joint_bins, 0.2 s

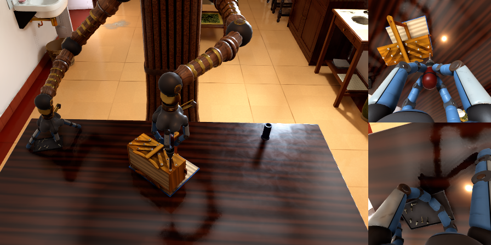R joints 93 46 -96 85 41 -89 -38, 475 -641 766, -13 -9 -99, 80 57 -16, 0, tips 0 -9 162, 140 0 163, 0 11 163, -141 0 162. L joints 12 88 -95 59 92 -84 -52, 838 13 1100, -2 -2 -100, 15 99 -2, 28, tips 0 23 178, 23 0 177, 1 -24 178, -24 0 178. Torso joints 469. Base. Camera 1720 48 1982, -75 2 -66, 1 100 2

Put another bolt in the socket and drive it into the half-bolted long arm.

128 128 128 128 128 128 128 0 128 128 128 128 128 128 128 128 128 131 128 130 128 128 128 128 128 128 128 16 128 128 128 128 128 128 128 128 128 128 128 128 128 128 128 128
